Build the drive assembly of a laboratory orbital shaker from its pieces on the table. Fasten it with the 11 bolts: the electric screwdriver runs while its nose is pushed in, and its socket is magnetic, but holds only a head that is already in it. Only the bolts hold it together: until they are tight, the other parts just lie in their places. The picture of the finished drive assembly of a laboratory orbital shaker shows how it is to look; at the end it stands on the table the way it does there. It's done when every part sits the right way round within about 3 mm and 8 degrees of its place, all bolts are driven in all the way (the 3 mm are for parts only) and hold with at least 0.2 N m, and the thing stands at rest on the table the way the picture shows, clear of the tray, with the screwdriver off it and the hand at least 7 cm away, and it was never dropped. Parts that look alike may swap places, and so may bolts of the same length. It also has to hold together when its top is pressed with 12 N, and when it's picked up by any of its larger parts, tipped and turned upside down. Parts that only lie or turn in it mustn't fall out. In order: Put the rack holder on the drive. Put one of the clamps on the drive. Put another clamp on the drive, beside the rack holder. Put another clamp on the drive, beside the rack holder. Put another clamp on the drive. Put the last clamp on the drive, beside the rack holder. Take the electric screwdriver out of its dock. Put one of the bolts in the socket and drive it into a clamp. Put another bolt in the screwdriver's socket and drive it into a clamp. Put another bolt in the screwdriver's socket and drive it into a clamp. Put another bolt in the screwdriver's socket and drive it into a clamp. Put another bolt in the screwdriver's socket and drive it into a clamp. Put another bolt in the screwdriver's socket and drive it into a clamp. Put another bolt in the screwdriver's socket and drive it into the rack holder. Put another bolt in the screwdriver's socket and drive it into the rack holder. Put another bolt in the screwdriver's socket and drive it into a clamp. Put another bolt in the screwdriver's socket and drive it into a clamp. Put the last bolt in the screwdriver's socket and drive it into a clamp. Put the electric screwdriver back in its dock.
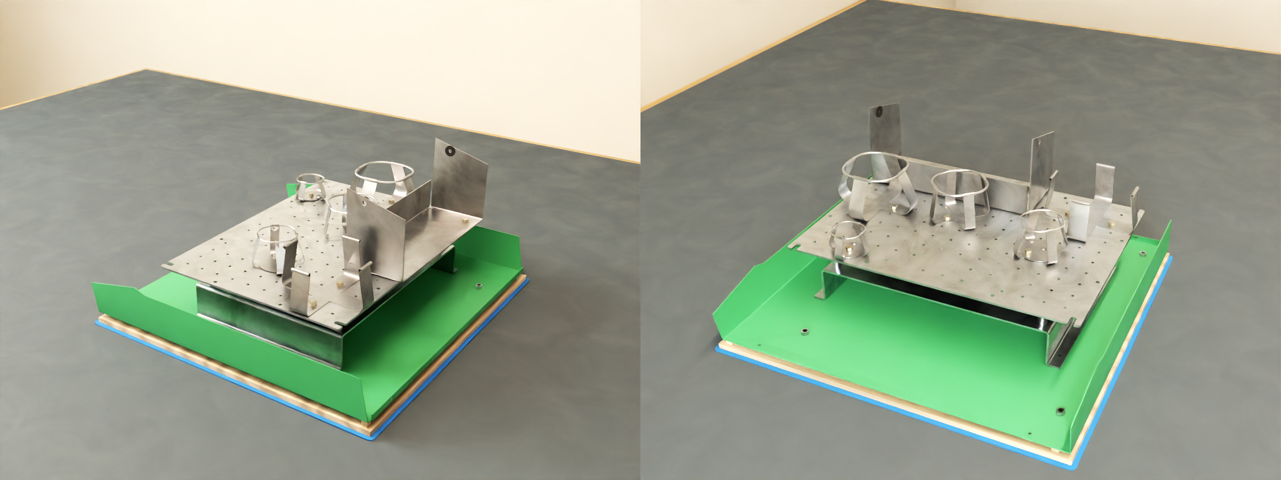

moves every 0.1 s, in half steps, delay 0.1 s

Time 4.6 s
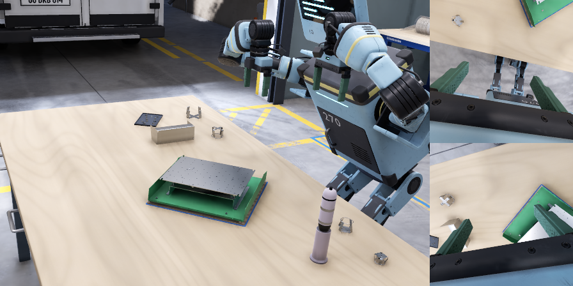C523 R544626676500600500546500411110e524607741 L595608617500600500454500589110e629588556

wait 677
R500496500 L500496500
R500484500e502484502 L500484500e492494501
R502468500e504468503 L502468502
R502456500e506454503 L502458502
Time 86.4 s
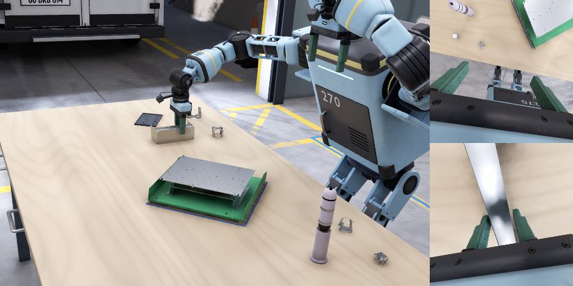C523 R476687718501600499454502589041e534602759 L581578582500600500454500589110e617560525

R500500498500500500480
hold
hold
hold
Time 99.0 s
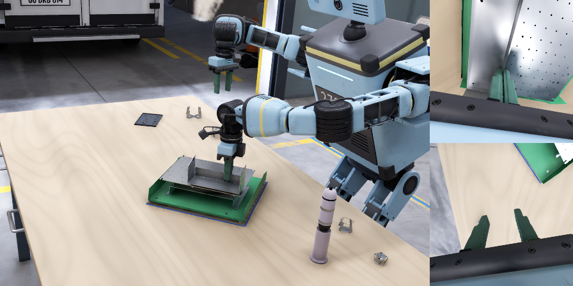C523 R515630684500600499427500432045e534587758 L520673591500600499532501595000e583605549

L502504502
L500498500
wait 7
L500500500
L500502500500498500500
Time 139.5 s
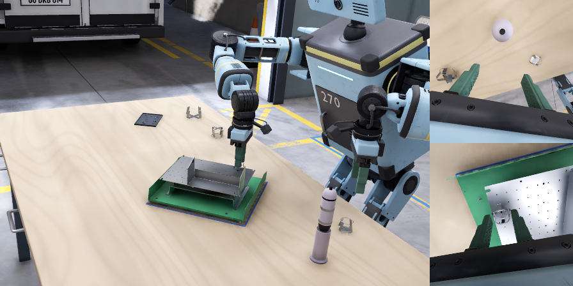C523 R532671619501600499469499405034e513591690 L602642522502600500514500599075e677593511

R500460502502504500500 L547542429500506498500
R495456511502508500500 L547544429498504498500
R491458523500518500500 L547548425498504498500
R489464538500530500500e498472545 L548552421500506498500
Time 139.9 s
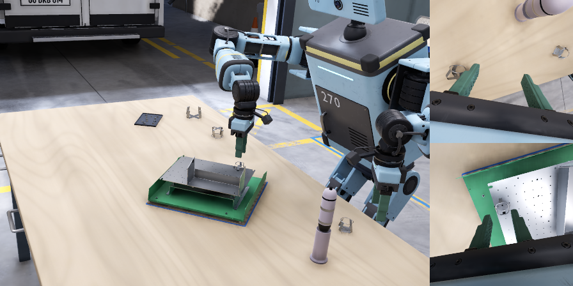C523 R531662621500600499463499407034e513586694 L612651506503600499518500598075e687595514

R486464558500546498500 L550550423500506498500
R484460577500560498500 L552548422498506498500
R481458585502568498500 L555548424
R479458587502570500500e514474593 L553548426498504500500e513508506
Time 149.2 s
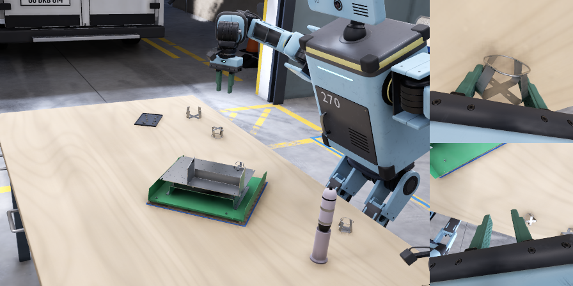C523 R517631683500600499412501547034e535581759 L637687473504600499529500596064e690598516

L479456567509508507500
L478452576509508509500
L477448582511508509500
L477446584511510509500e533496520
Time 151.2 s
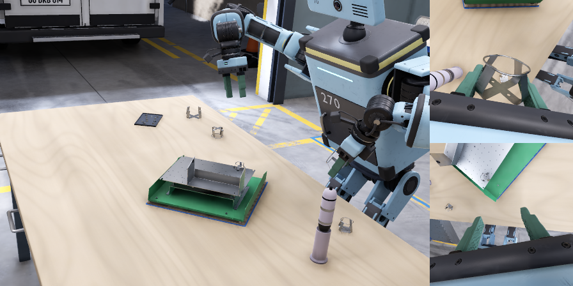C523 R528623644522594473455534582066e523570734 L590640559473588538565488575064e674596510

R527480398490540467500 L431480570510510515500
R523468398490540467500 L426474566508510517500
R525474398491538463500 L426484566508510515500
R523474400491536463500 L421488561508510515500e411502500
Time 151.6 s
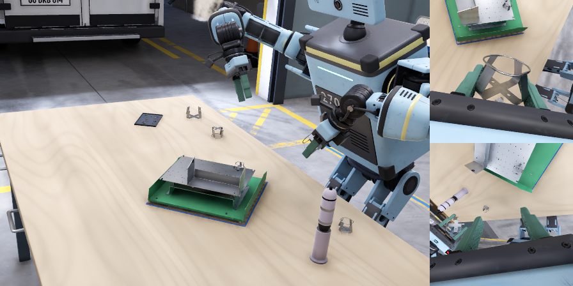C523 R534618622534584458491547588066e518570720 L574635573467583546572490569064e655596508

R522478404494534467500 L417492555508508517500
R518488421494526473500 L414494554508508517500
R518500435497520476500 L416496553508508515500e413510512
R518508449496512484500 L427492544506506513500
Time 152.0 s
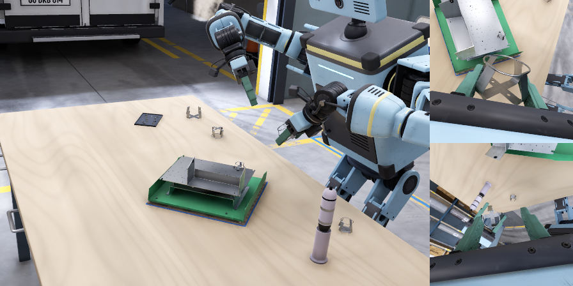C523 R538615603542574447521549584066e516571708 L556633586462575553577495563064e636597510

R519518461497506494500e498504468 L444494534505504509500
R517514474 L460492521503502508500
R510516487500502500500 L477502511503502506500
L491504505
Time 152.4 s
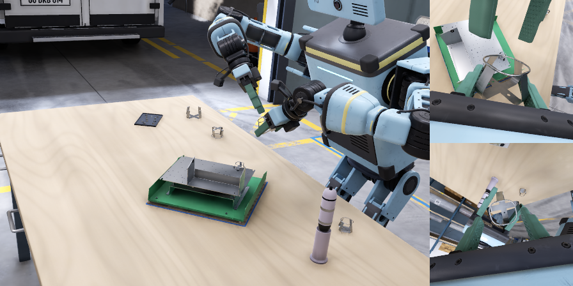C523 R542618595543571444527549583066e516572703 L545632593459571557580498561064e627598512

R502502500
L500498500
hold
hold
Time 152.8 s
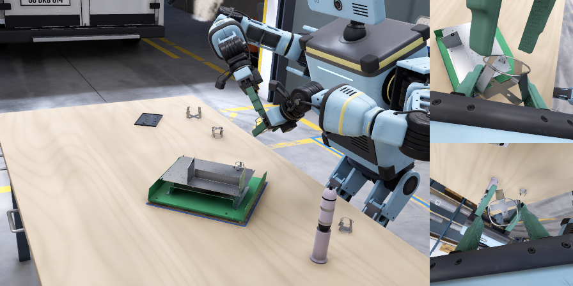C523 R542618595543571444528549583066e516572703 L545632593458570558580498560064e627598512

hold
R500502500
R502506500500498500500
R506510497
R509514493
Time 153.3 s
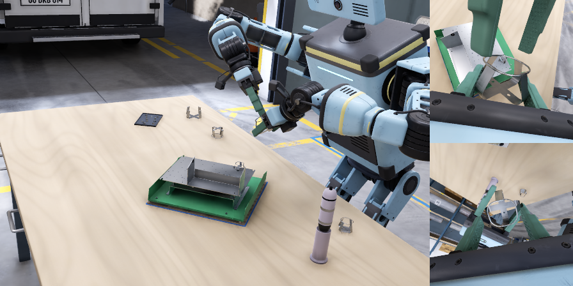C523 R543619595543571444527549583066e516572702 L545632593458570557580498560064e627598512

R509516491
R509514491
R505508493
hold
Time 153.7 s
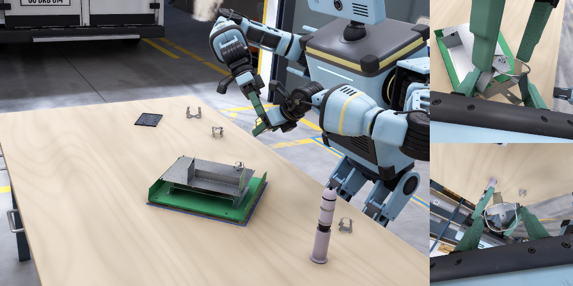C523 R544622593543571444527549583066e515573700 L545632593458570557580498560064e627598512

hold
R500500500500500500485
hold
hold
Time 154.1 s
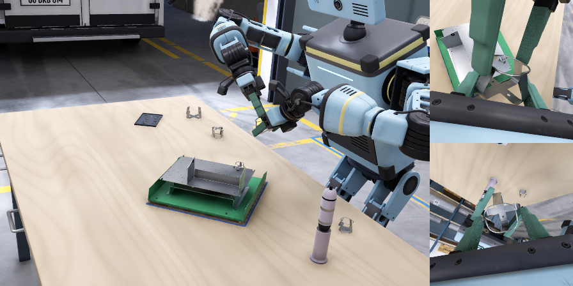C523 R544622593543571444527549583057e515573700 L545632593458570558580498560064e627598512

R500500500500500500493 L500500500
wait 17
L500500500500500500515
hold
hold
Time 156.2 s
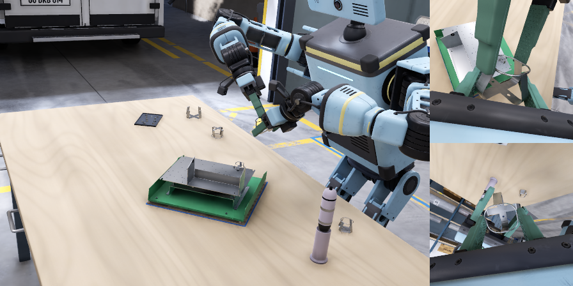C523 R544622593543571444527549583055e515573700 L545632593458570558580498560078e627598512

hold
hold
L503494496
L507488491
L515478480
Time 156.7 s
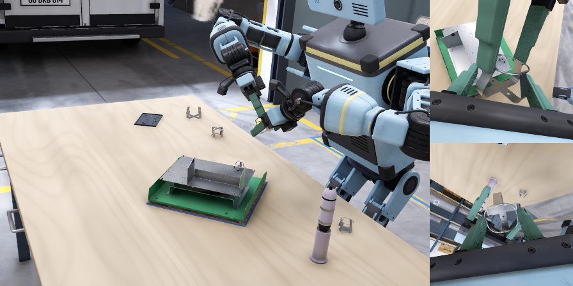C523 R544622593543571444527549583055e515573700 L545631592458570558580498560079e628598512

R500502500502500500500 L522468471
R498506500506500503500 L527456460
R492514503511502507500 L530452456500498498500
R485528506520506514500 L536460451497494490500
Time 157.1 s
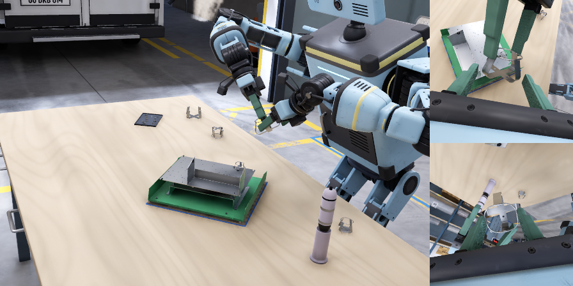C523 R544624593541574447527546585055e516572699 L551623584458571557579498561079e637595510

R479544509531508520500 L541476446496486482500
R473554512539508523500 L548494439492476471500e546474494
R470560514542508527500 L558508432489468463500
R466566517542510529500 L565518425486460457500
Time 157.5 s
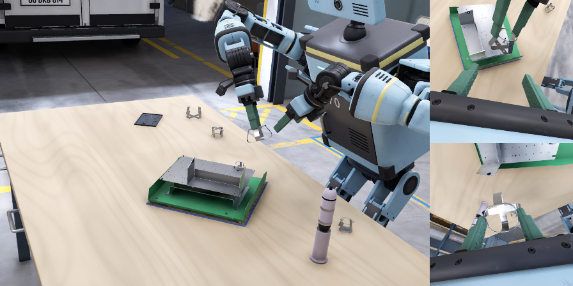C523 R538635596525591467526526593055e520563688 L561620571464581546567487574079e647590508

R464568519542510531500 L570526422486456455500
R468566516538510529500 L570528422482454456500
R473560510531508524500 L566528423480452458500
R481554509522506517500 L565526425477448463500e531488502
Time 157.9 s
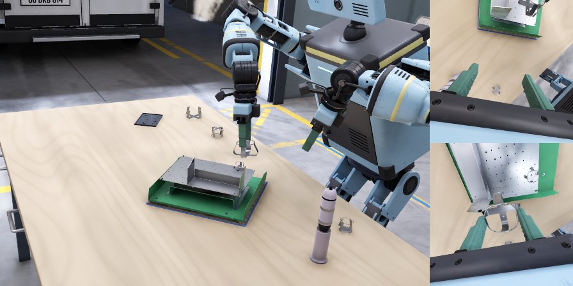C523 R531649599504600494529505595055e526561672 L576626555480594526532481593079e656589508

R489546506513504510500 L563524429475450465500
R496542503 L558518434476454471500
R500544502 L551516441479460477500
R500544500 L537510457484470484500
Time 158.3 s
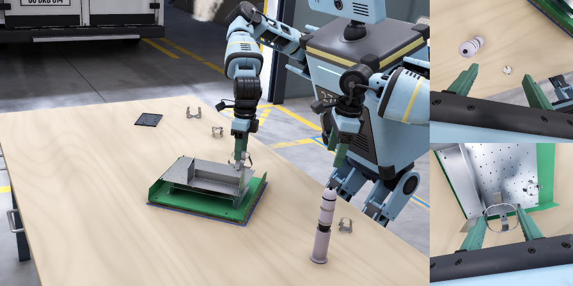C523 R530659600499600500531501595055e527564666 L589630540495600505495494600079e662588508

R500546500500500500500 L523506475489482489500
R500536498 L511504489495492495500
R500524498 L504502497
R500512500 L502500500500500498500
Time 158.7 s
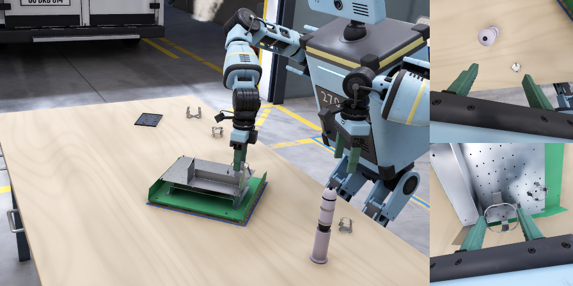C523 R530667600499600500531500595055e527569664 L592631537500600500487499599079e663588509

hold
hold
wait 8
R497502496
R497504492
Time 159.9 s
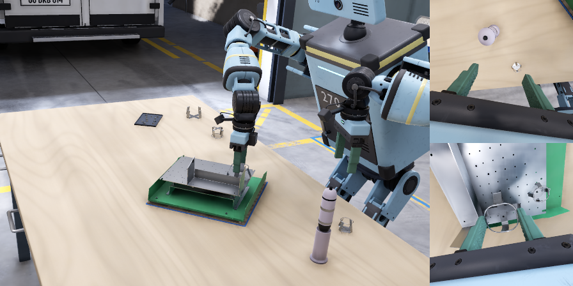C523 R530667600499600500531501595055e527569664 L592631537500600500487500599079e663588509

hold
R499502496
R500504498
hold
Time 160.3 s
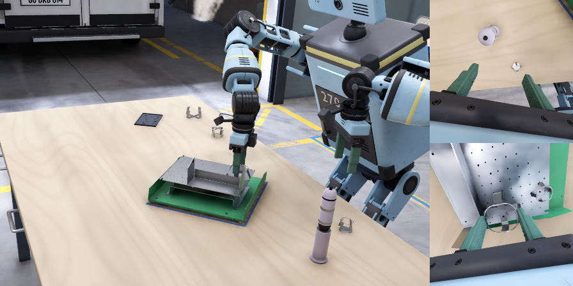C523 R529668599499600500531500595055e527571663 L592631537500600500487500599079e663588509

R500504500
hold
hold
hold
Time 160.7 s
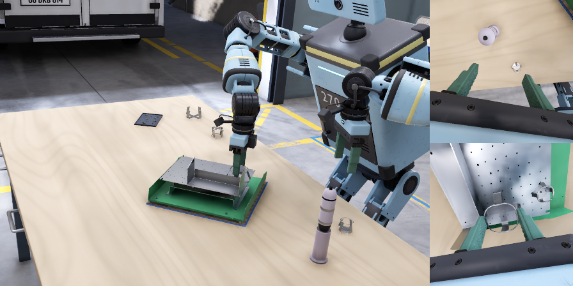C523 R529669598499600500531501595055e527571663 L592631537500600500487500599079e663588509

hold
hold
hold
hold
hold
hold
hold
hold
R498502502
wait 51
R500502500500500500514
R500502500500500500507
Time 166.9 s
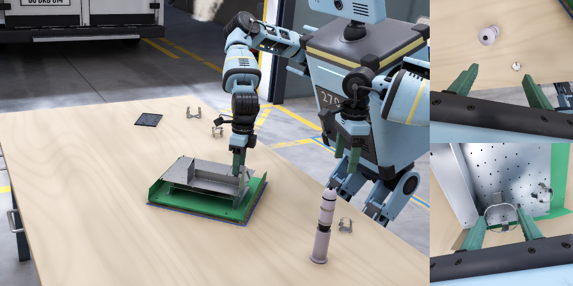C523 R529669599499600500531501595060e527571663 L592631537500600500487500599079e663588509

hold
hold
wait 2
R500496500
R502490498
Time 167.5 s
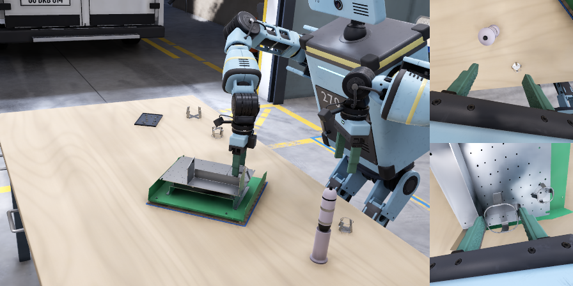C523 R529669599499600500531501595062e527571663 L592630537500600500487500599079e663588509

R502482498
R504474499
R503466506500500500525
R499460510500502500500
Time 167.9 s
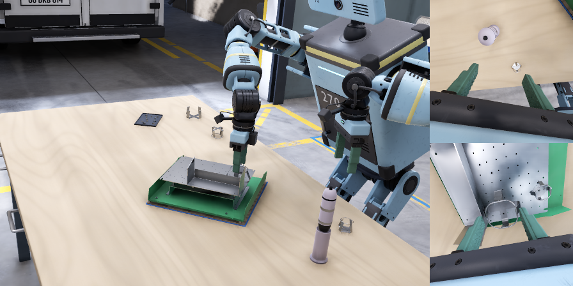C523 R530664599499600500531501595062e527567665 L592631537500600500487500599079e663588509

R494464519500506500500
R491480536500510500500
R487498554500516500500
R481506573500522500500e472500566
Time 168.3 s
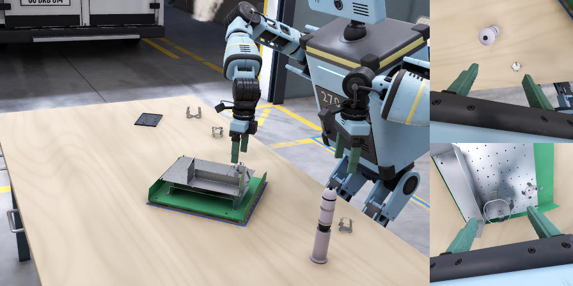C523 R528658605499600499536501593087e526562672 L592631537500600500487500599079e663588509

R480510589502526498500e459520590
R479512600502530498500e461524602 Le500496500
R477510600500530500500e469522605
R477512602500530500500e474530610 L500500500
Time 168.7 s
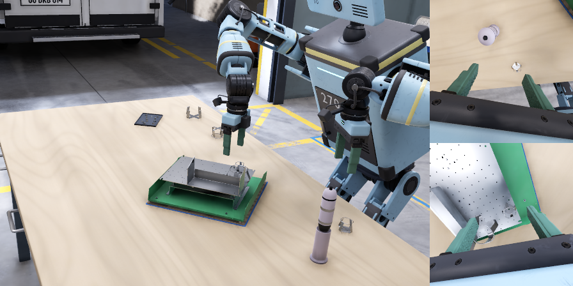C523 R524660624499600500554501584087e518566693 L592631537500600500487500599079e663588509

R477514604502530500500e483536613
R477516604502530500500e489546618
R479516602502530500500e500552619 Le500502500
R475506600500530500500e513540617
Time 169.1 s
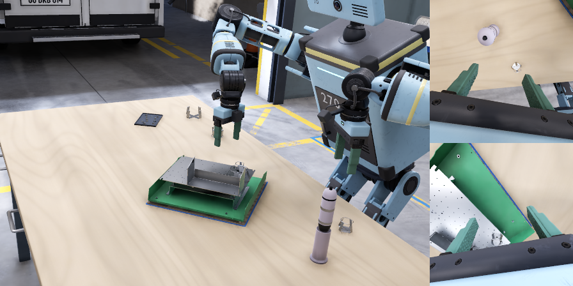C523 R519663646499600500572501570087e516575719 L592630537500600500487500599079e663587509

R478516606502530498500e523548616
R475508600500530500500e533548615 Le500498500
R477514604502530500500
R475510602500530502500
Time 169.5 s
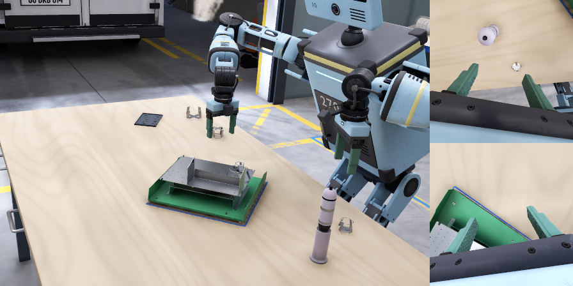C523 R514665668500600500586500551087e524585744 L592630537500600500487500599079e663587509

R479522604502530500500
R475514600502530500500
R473514602502530500500
R475516602500530500500
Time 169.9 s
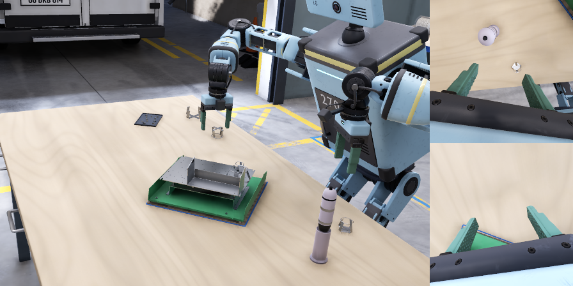C523 R509669690500600500595500531087e537592762 L592631537500600500487500599079e663588509

R477516602500530500500e566522558
R477514604502530500500 Le500500500
R476512606502530500500e562516542
R480514606502530500500 Le498506500
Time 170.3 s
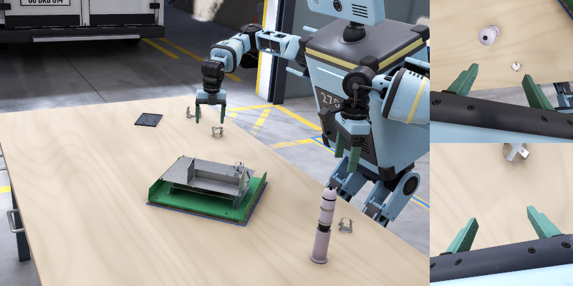C523 R504672713501600501600499509087e551598774 L592631537501600500487500599079e663587509

R479508604500530502500e557512531
R484512605502530500500 Le498506500
R479504602500530500500e541506519
R483516603502530498500
